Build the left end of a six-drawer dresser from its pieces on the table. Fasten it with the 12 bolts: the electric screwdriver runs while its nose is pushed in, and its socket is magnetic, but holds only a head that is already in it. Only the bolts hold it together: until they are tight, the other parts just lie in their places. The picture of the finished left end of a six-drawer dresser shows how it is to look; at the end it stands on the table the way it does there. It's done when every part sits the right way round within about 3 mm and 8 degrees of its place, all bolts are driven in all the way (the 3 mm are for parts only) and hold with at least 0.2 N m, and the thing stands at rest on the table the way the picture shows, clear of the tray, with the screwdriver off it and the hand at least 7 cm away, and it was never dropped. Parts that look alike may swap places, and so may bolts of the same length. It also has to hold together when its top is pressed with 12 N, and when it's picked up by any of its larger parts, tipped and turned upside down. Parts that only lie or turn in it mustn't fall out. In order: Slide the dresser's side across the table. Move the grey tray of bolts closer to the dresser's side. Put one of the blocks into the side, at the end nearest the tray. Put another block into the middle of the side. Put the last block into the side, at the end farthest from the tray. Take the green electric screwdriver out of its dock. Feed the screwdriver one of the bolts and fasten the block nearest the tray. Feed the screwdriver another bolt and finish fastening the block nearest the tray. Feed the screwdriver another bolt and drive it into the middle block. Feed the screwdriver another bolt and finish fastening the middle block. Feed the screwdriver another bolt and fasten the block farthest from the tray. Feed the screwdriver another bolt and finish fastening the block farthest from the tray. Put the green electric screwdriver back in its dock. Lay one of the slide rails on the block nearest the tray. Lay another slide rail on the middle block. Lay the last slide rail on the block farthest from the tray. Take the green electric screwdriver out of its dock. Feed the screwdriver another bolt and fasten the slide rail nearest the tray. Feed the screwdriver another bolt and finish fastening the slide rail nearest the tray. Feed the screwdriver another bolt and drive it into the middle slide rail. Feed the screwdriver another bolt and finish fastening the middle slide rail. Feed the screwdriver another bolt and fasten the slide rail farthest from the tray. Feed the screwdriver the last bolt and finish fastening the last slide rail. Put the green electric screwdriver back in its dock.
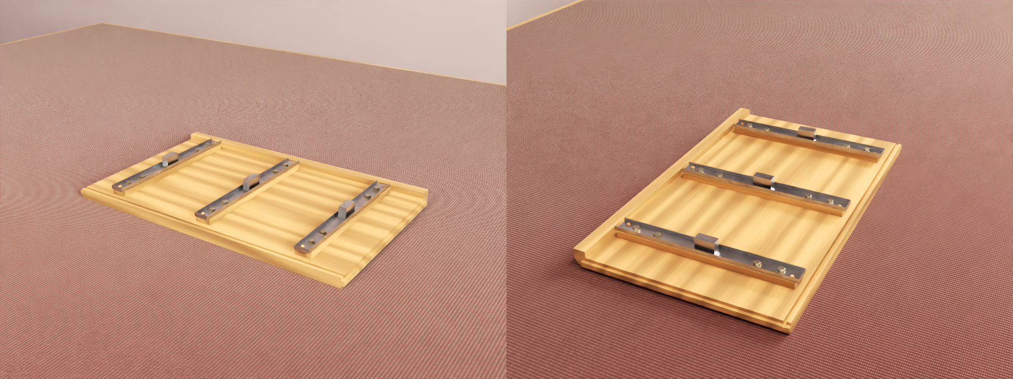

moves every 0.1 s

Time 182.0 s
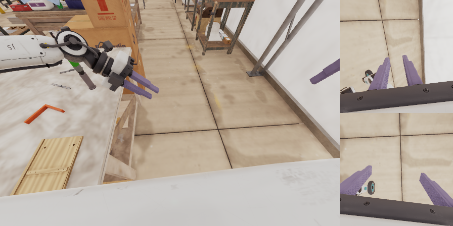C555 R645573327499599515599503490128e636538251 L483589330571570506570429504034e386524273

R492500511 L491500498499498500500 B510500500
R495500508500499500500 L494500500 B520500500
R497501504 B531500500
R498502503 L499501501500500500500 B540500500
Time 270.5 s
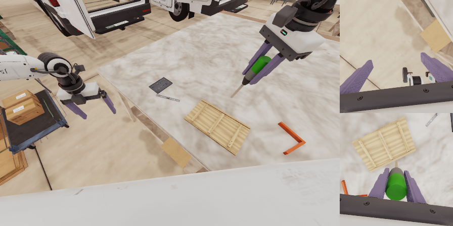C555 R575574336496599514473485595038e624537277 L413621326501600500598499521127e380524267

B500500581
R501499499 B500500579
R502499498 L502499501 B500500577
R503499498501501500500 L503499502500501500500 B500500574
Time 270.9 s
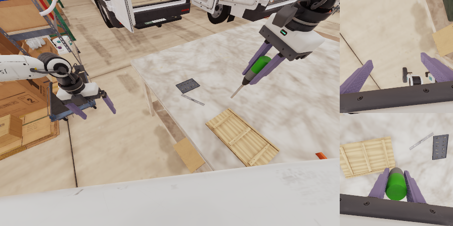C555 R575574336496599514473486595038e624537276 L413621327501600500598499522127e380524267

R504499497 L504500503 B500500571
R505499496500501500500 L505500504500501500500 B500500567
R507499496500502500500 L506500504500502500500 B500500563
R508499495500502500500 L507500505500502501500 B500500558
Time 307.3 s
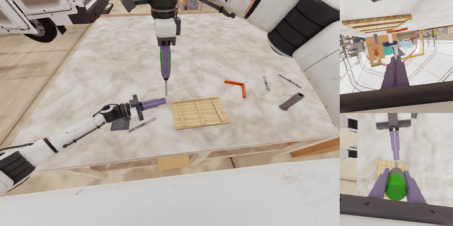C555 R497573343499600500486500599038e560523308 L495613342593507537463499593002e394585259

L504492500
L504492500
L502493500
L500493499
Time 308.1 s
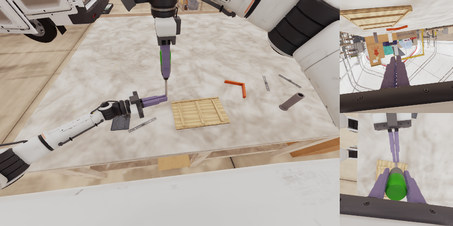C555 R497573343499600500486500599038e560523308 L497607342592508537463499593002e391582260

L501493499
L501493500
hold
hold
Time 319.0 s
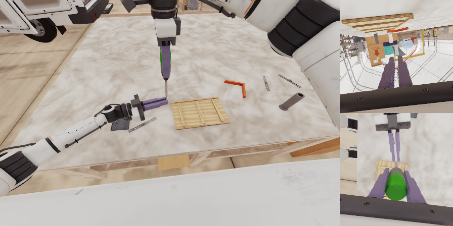C555 R497573343499600500486500599038e560523308 L497613342593507537463499593009e394586259

R502500500 L499499500
R504503502 L497499499
R508508505 L496498496497501500500
R512512507 L496496492492502499500
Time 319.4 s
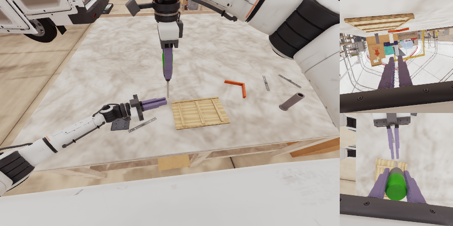C555 R499576345499600500486500599038e562524308 L496612341593508536464502593009e393585259

R516517508 L499493487485504500500
R519521509 L502491482477506500500e484468514
R521524510 L505492479469507501500
R523524510 L507496477463507504500
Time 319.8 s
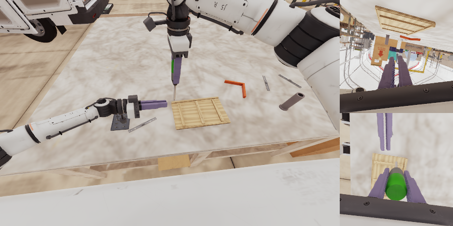C555 R508586349499600500486500599038e569529309 L497608333595521521472539588009e387572264

R521523510 L505501477460504507500
R519522509 L500506478458501510500
R515520508 L494510480458497513500
R512516507501500500500 L490513483460494517500
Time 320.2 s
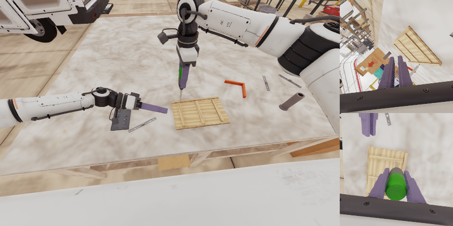C555 R516596353499600500486500599038e575534308 L496611324590544502461578549009e387553274

R507511504 L485516486463491519500e513452520
R503506502 L480517489465487520500
R501503501 L476517492469484521500
R500502500 L473516495472482522500e514466509
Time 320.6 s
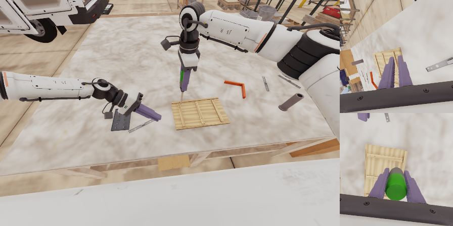C555 R517600354499600501486499599038e576537308 L487620320573568491432573497009e393535281

L470514499475479522500e510475505
L466513501478476522500e507481502
L464513504480474523500e507483502
L462514506482472523500e507487502
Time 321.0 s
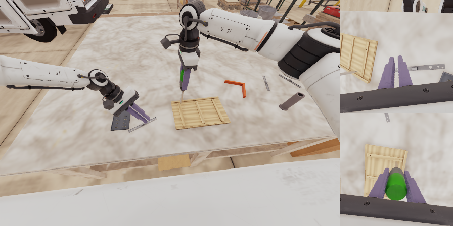C555 R517599354499600501486499599038e576537308 L472625322550586489423538449009e396525282

L459512509486469523500e505488501
L456512510489466523500e504491500
L455510512492465523500e502493500
L453509513495464522500e501497500
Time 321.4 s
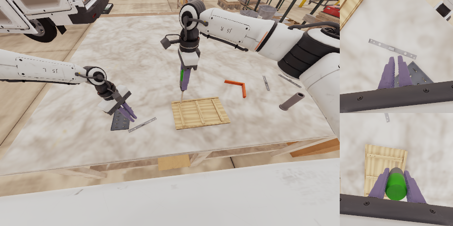C555 R517599354499600501486499599038e576537308 L451631328523597494453506412009e398521282

L456507513498466519500e499501500
L462506510499470516500e497506500
L472504508500477513500e497508500
L482503506501485509500e498508500
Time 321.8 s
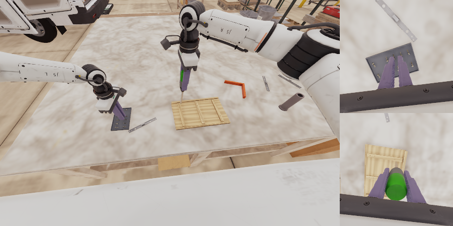C555 R517600354499600501486499599038e576537308 L436634332502600498492499400009e396523282

L490501503501492504500
L496500501
hold
hold
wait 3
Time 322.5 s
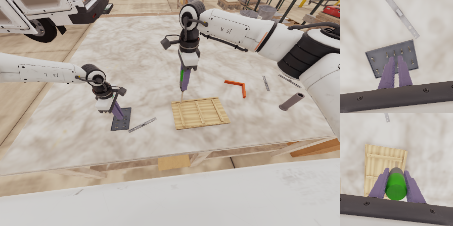C555 R517600354499600501486499599038e576537308 L434634333500600499496499400009e396524282

hold
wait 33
R499502498
R498506497
R498508496
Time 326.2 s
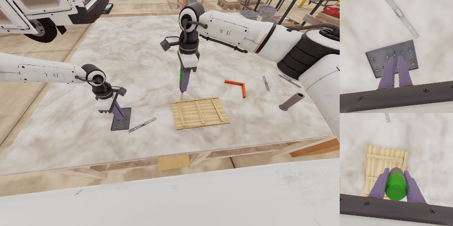C555 R517601353499600501486499599038e576537308 L434634333500600499496499400009e396524282

R498508495
R499506496
R499504499
R500503500
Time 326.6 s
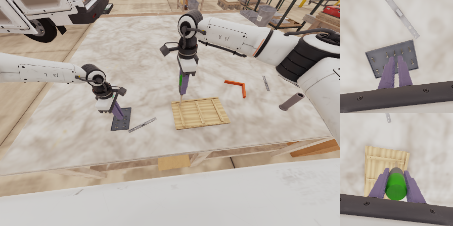C555 R516604352499600501486499599038e577539308 L434634333500600499496499400009e396524282

R500502499
R500501499
R500503499
R500503500
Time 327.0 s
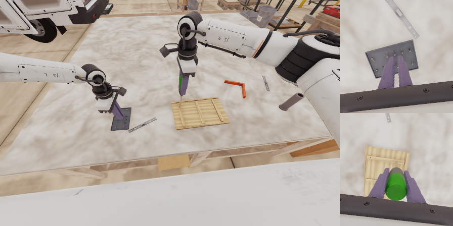C555 R516605352499600501486499599038e577539308 L434633333500600499496499400009e396524282

R500503500
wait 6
R500502500
R500500500
R500500499
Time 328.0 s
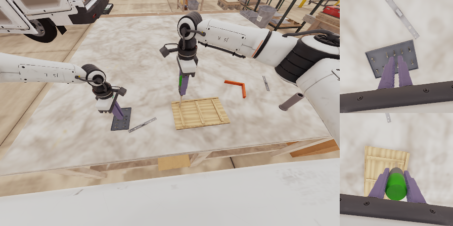C555 R516605352499600501486499599038e576539308 L434634333500600499496499400009e396524282

hold
hold
R500501499
hold
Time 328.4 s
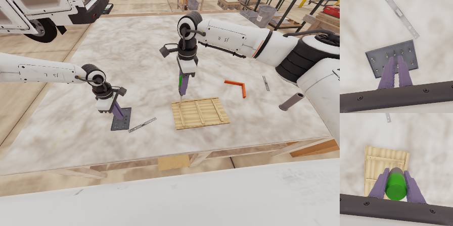C555 R516605352499600501486499599038e577539308 L434633333500600499496499400009e396524282

hold
R499502500
R499503500
R500503499
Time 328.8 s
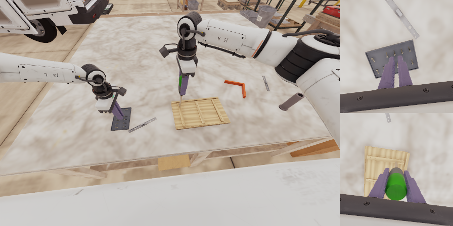C555 R516605352499600501486499599038e576539308 L434633333500600499496499400009e396524282

R500503499
hold
hold
hold
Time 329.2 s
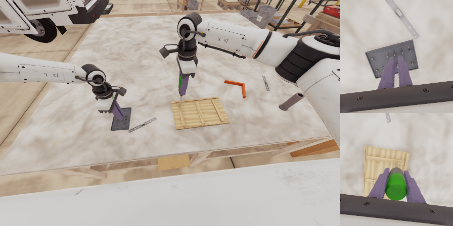C555 R516605352499600502486498599038e577539308 L434633333500600499496499400009e396524282

hold
R499502499
R499501499
R499499500
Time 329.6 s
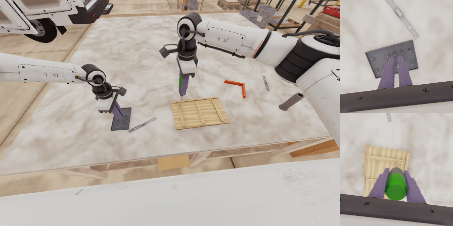C555 R516605352500600501486499599038e576539308 L434633333500600499496499400009e396524282

R499500500
R499501500
hold
R498501500
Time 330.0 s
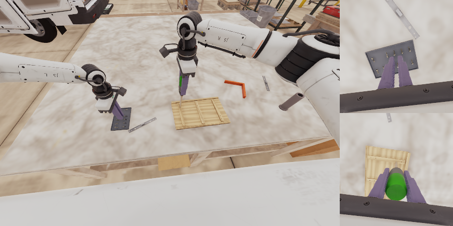C555 R516605352499600501486499599038e576539308 L434633333500600499496499400009e396524282

hold
R499502500
hold
R499503500
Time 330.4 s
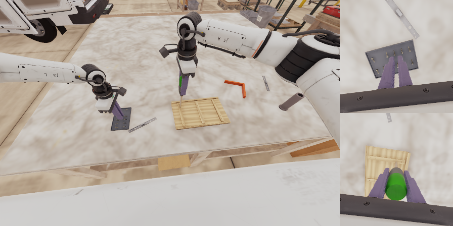C555 R516605352499600501486499599038e576539308 L434633333500600499496499400009e396524282

hold
R499502500
hold
hold
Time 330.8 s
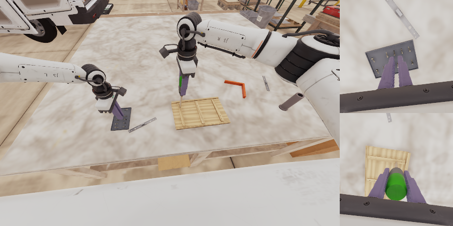C555 R516605352500600501486499599038e576539308 L434633333500600499496499400009e396524282

hold
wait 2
R499503500
hold
R499502501
